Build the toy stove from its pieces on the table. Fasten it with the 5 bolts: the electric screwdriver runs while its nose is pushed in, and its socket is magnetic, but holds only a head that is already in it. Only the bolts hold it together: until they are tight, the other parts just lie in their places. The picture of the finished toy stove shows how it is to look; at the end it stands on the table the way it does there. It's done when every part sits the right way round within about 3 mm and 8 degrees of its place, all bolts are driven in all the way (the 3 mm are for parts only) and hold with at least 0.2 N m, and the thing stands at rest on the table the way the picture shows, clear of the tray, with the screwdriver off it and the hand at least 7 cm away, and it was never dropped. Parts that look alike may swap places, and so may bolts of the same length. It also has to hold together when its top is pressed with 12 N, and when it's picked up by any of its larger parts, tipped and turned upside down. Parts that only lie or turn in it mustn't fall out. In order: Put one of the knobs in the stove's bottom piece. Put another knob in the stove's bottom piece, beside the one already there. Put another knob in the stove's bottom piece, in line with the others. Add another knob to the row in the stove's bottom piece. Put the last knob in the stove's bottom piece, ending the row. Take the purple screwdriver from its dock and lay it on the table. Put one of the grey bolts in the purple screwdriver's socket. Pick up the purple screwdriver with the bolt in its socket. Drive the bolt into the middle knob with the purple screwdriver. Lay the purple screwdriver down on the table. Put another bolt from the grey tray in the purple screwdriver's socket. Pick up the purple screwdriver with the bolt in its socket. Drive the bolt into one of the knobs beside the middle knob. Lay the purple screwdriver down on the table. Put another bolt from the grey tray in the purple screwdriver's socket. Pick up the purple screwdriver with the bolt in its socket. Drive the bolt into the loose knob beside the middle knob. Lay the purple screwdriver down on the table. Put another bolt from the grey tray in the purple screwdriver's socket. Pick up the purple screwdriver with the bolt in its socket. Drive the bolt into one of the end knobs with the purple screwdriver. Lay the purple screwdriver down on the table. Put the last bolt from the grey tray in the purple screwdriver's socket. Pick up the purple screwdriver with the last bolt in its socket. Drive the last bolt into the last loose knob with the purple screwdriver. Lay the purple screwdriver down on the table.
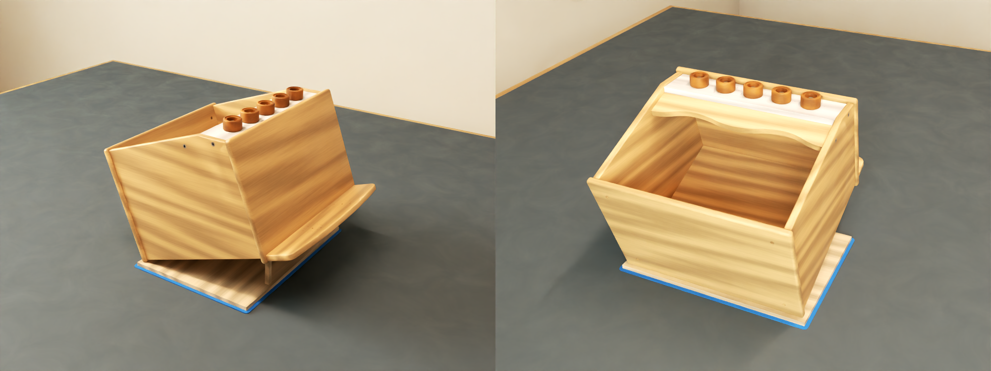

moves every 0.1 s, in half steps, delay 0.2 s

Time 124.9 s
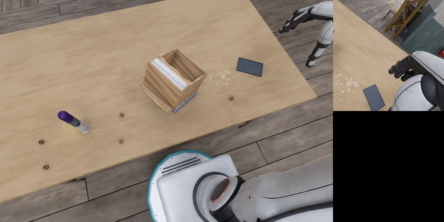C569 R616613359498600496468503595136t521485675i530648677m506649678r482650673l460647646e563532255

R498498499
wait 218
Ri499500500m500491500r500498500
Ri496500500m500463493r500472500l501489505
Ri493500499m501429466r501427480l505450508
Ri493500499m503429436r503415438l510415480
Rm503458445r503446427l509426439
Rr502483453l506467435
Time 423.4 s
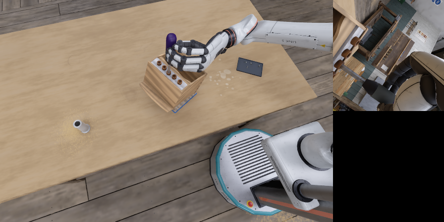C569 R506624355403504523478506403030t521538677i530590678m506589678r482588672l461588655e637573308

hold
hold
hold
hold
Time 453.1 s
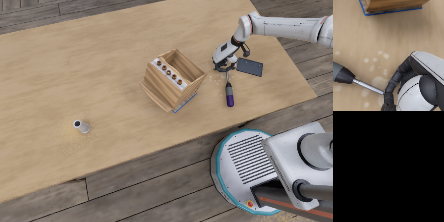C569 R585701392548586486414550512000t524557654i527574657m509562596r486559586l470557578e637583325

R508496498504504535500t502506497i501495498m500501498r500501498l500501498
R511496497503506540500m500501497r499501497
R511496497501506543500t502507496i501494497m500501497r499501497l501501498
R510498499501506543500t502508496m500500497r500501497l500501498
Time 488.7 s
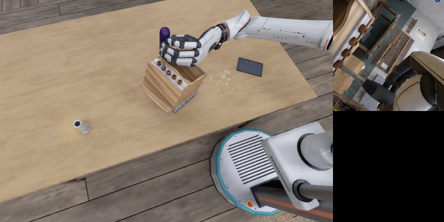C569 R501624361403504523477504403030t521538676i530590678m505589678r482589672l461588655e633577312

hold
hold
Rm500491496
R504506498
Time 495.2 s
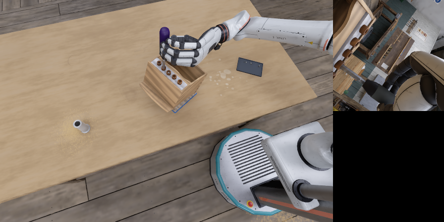C569 R501624361403504523477505403030t521538676i530589678m505589677r482587673l461588655e633577312

hold
hold
hold
hold
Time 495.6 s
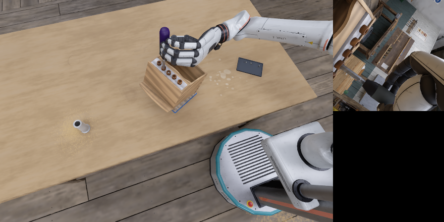C569 R501624361403504523477505403030t521538676i530589678m505589677r482587673l461588655e633577312

hold
hold
hold
hold
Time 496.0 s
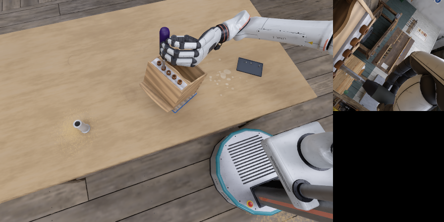C569 R501624361403504523477505403030t521538676i530589678m505589677r482587673l461588655e633577312

hold
hold
hold
hold
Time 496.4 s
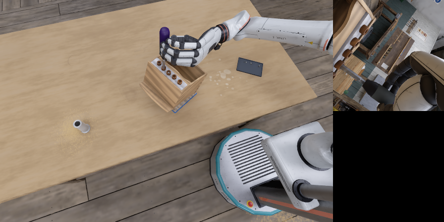C569 R501624361403504523477505403030t521538676i530589678m505589677r482587673l461588655e633577312

hold
hold
hold
Rm501495499
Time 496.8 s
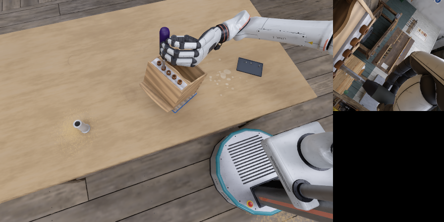C569 R501624361403504523477505403030t521538676i530589678m505589677r482587673l461588655e633577312

hold
R504502498
R504494498
R504486498
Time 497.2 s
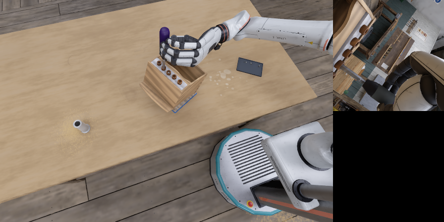C569 R501624361403504523477505403030t521538676i530589678m506589677r482587673l461588655e633577312

R504472498
R507452497
R524444496505494496500
R542462498510488488500
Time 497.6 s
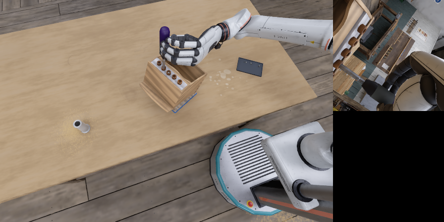C569 R501622361403505523477505403030t522538676i531589678m506589677r482587673l461588655e634576312

R559482500518478478500t500527492
R572504498525470471500
R581522499529466466500m500494498
R583534496531464463500t499527492
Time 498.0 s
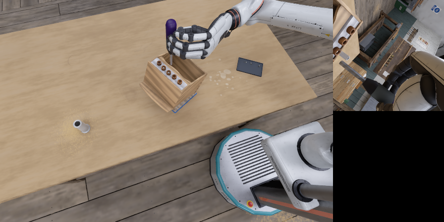C569 R508614360402512515487514402030t523539676i531590678m506589677r482586672l461588655e638573310

R582544497532464461500
R580550496533464459500
R580554496531462458500
R577556494530462460500
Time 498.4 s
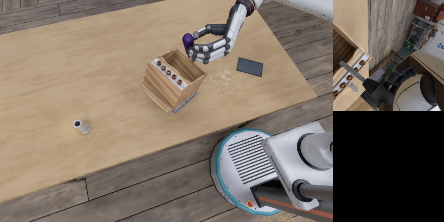C569 R526621360407535496518536409029t523539676i530590678m506589677r482586672l461588655e639574312

R577560494530464460500
R574562492532464461500t498527492
R572564491532466461500
R571566488530466460500
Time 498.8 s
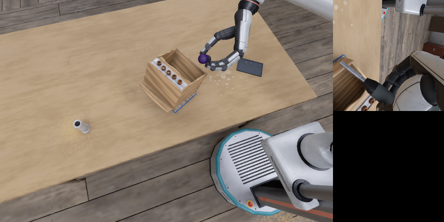C569 R543634359423562484552547429029t523539676i530590678m506589677r482586672l461588655e637575312

R571568488529466462500
R570570487528468463500
R567574488528470463500
R567576488527470465500
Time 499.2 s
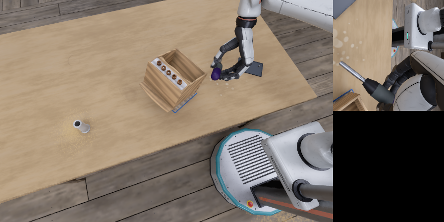C569 R557649357446583485579543456029t523539676i530590678m506589678r482587672l461588655e636573307

R564578488526470467500t498526492
R561580489525472468500
R559584490523476472500
R555588487519480474500
